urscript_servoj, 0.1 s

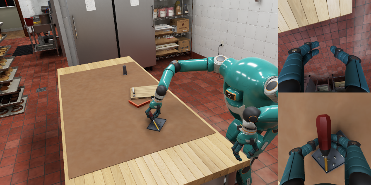R joints 100 56 -81 85 68 -81 -128, 632 -247 806, 26 -26 -93, -97 -9 -25, 24, tips 0 -21 145, 12 21 146, -12 21 146. L joints 70 105 -47 118 -79 81 -161, 411 399 893, 0 0 -100, -96 27 0, 29, tips 0 24 145, 12 -22 146, -12 -23 146. Torso joints 401. Base. Camera 1093 1001 1669, -26 -85 -45, -94 33 -7
servoj([1.7492, 0.9797, -1.4059, 1.4765, 1.1822, -1.4122, -2.2385]) # right
rq_move(206) # right
set_thumb([0.000, -0.021, 0.145]) # right
set_index([0.012, 0.021, 0.146]) # right
set_middle([-0.012, 0.021, 0.146]) # right
servoj([1.2150, 1.8387, -0.8241, 2.0545, -1.3744, 1.4057, -2.8061]) # left
rq_move(196) # left
set_thumb([0.000, 0.024, 0.145]) # left
set_index([0.012, -0.022, 0.146]) # left
set_middle([-0.012, -0.023, 0.146]) # left
set_torso([0.401])
set_base([0.000, 0.000, 0.0000])

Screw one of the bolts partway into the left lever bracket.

servoj([1.7508, 0.9783, -1.4053, 1.4803, 1.1819, -1.4162, -2.2340]) # right
rq_move(236) # right
set_thumb([0.000, 0.001, 0.135]) # right
set_index([0.012, 0.003, 0.139]) # right
set_middle([-0.012, 0.003, 0.140]) # right
servoj([1.2146, 1.8391, -0.8244, 2.0532, -1.3717, 1.4053, -2.8076]) # left
set_index([0.012, -0.023, 0.146]) # left
